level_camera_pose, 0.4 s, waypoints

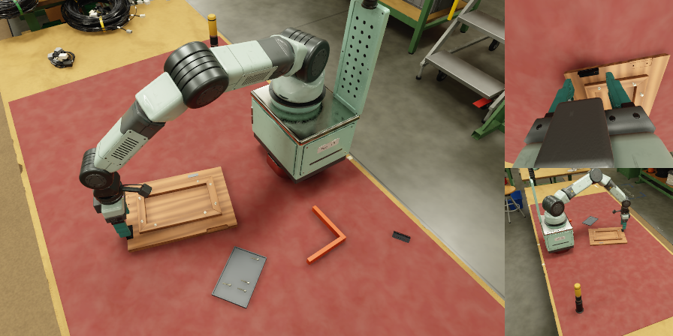R -360 862 555, -1 100 0, -26 0 97, 62. Camera 1690, -1 76 65, 100 1 0
R410716389499600500474500597062

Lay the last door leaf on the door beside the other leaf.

R447716379492600497460500592062
